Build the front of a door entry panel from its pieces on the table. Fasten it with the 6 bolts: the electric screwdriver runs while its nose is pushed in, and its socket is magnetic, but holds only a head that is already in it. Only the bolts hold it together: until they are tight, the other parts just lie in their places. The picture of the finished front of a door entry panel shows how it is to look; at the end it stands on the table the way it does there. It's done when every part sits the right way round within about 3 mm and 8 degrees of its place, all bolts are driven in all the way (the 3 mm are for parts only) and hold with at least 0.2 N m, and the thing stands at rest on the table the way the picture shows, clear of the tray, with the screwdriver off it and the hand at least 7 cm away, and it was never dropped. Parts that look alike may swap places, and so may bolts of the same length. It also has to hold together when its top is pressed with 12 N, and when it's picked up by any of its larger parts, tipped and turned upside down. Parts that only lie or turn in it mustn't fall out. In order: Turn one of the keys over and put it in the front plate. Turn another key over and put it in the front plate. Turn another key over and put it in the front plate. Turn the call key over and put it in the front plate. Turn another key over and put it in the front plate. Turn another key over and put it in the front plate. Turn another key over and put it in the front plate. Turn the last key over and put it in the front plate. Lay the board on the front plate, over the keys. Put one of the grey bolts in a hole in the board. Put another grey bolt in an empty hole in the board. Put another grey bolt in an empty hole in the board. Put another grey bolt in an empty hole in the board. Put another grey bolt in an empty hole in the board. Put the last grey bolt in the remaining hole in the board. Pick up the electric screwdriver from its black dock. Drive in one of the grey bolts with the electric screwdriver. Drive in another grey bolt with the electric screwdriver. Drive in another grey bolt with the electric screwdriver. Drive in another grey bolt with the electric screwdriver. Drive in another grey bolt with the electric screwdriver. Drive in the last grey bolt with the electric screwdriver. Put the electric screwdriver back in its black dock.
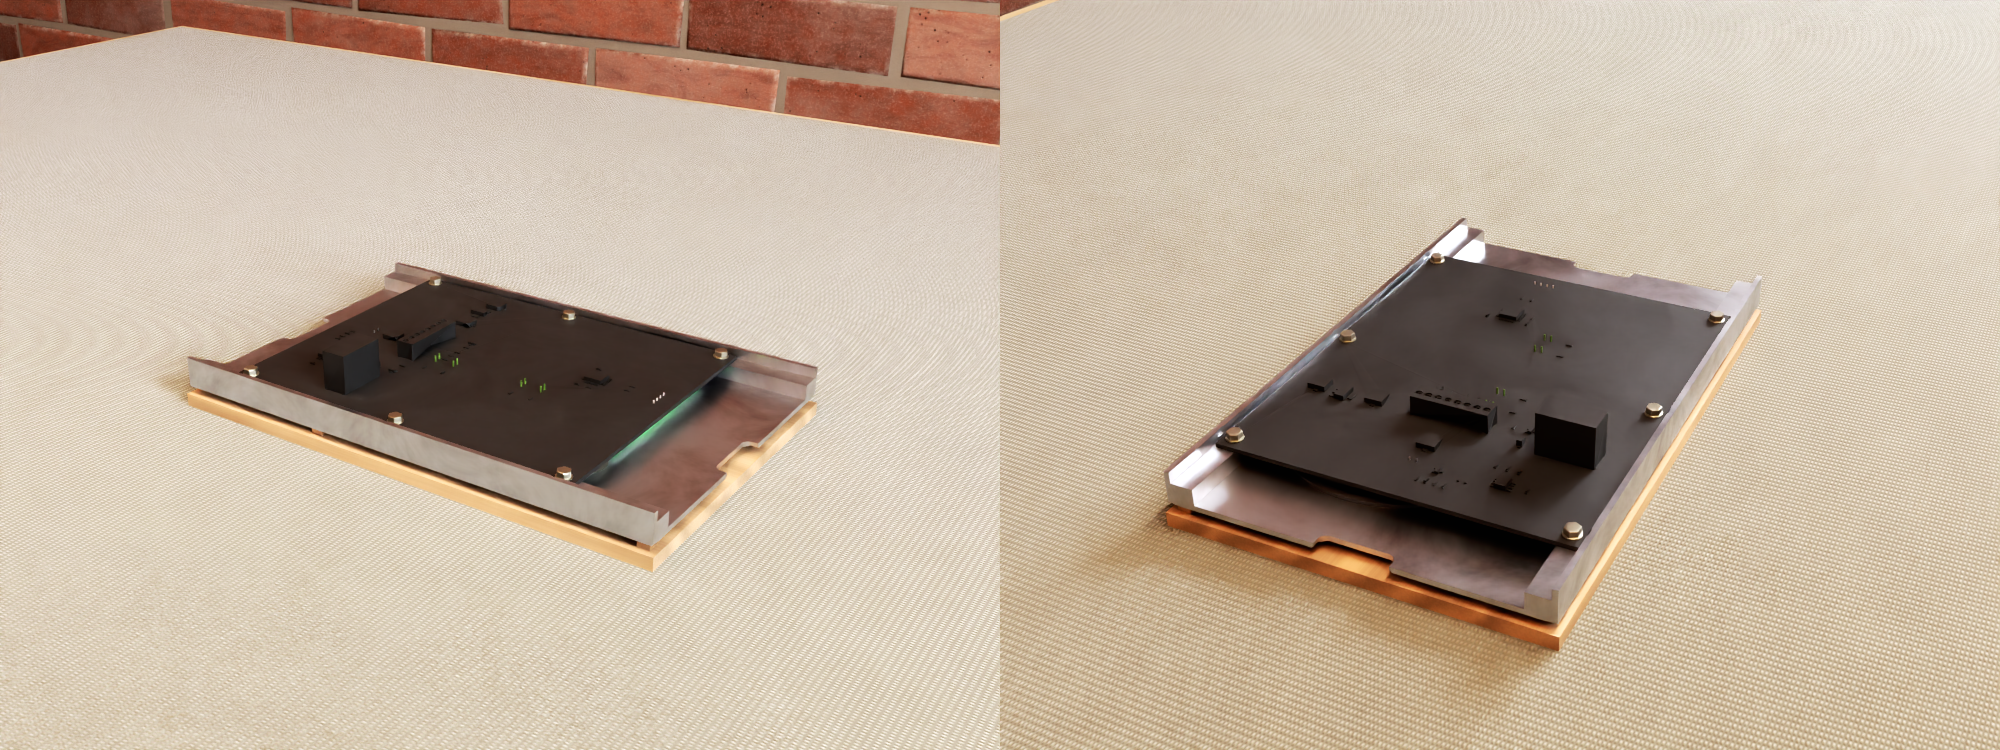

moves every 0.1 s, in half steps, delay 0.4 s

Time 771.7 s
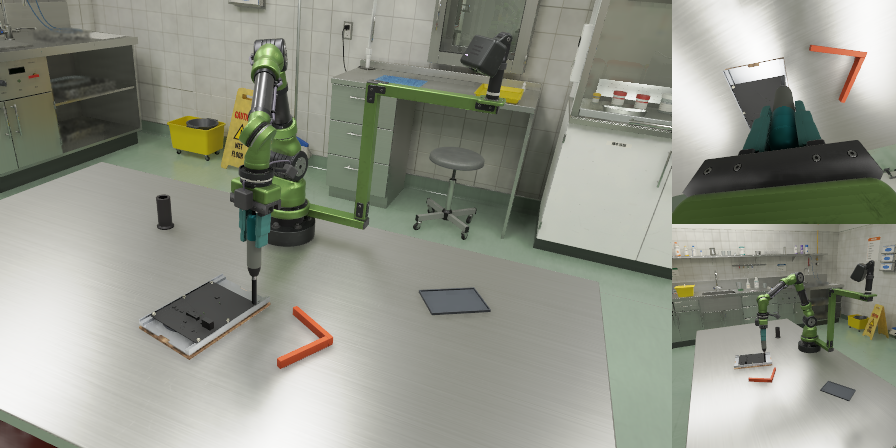C527 R468631486497600496583500444031e468548562

hold
R501510502
hold
R500510500
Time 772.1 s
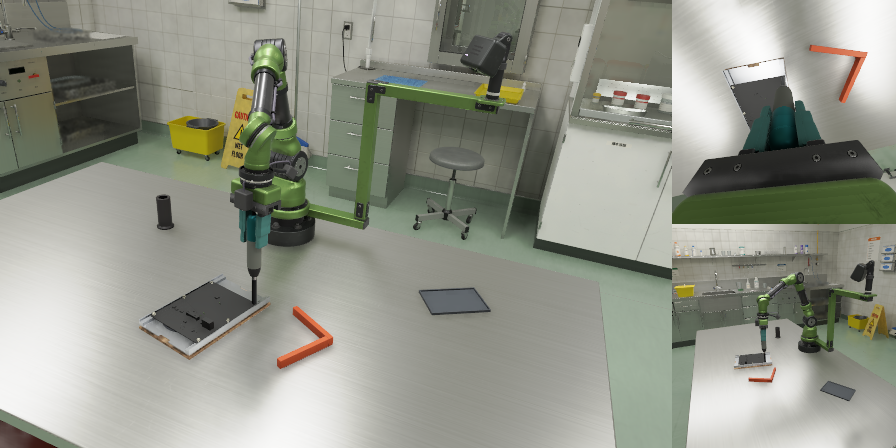C527 R468631486497600496583500444031e468548561

R500510500
hold
hold
R501510502
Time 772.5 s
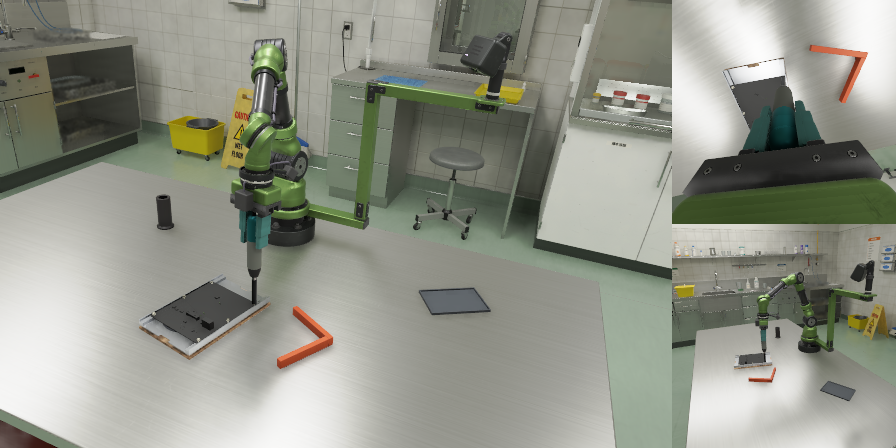C527 R468632486497600496583500444031e468548561

hold
hold
hold
hold
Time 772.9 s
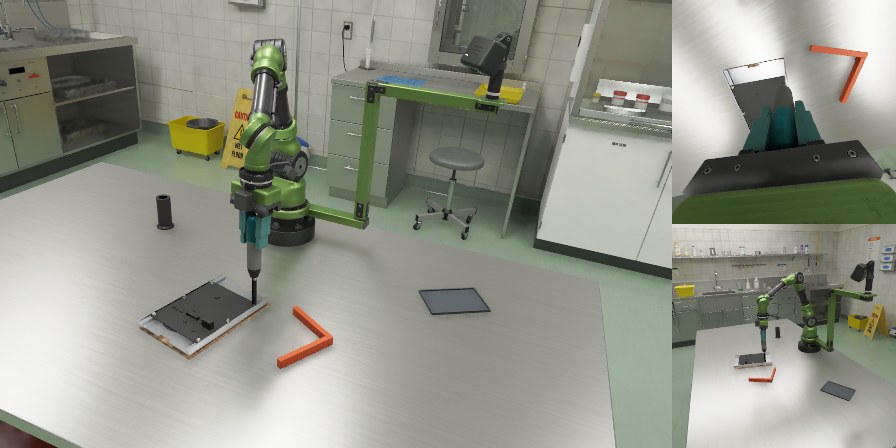C527 R468632485497600496583500444031e468548561

hold
hold
hold
hold
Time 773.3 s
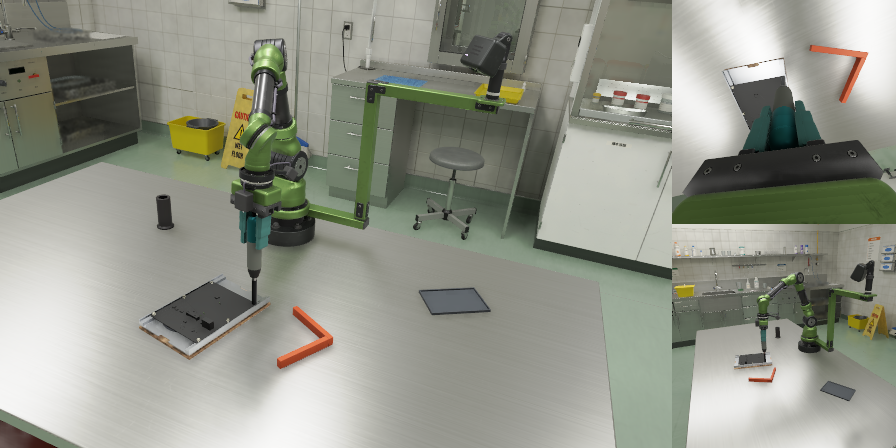C527 R468632486497600496583500444031e468548561

hold
hold
hold
hold
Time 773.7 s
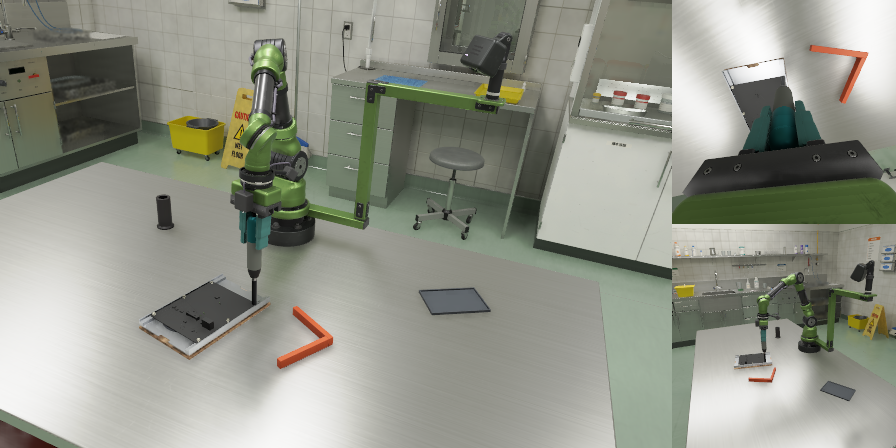C527 R468632486497600496583500444031e468548561

hold
hold
hold
hold
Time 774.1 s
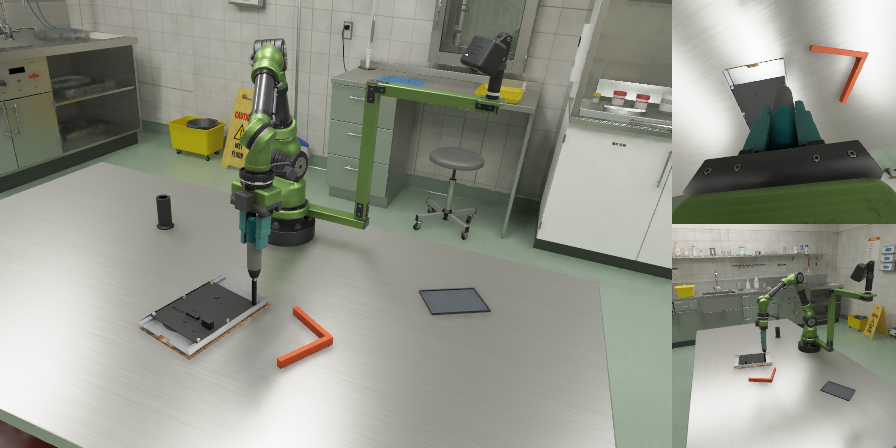C527 R468632486497600496583500444031e468548561

hold
R500502500
R500496500
hold
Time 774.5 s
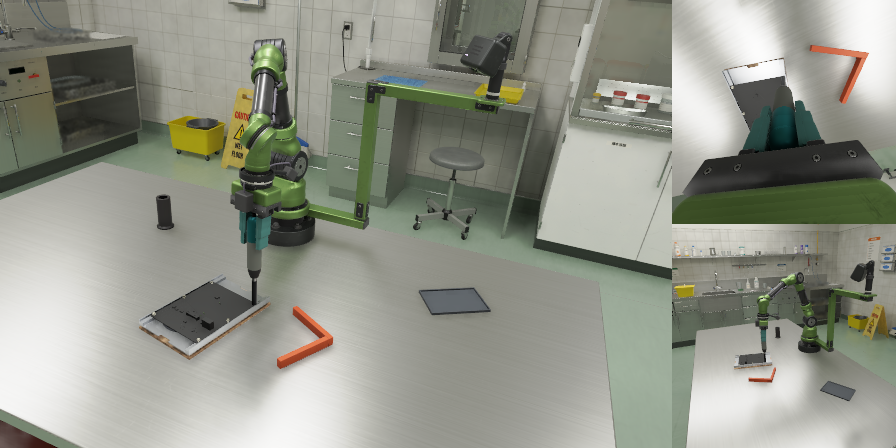C527 R468632486497600496583500445031e468548561

R501500502
hold
hold
R500500500
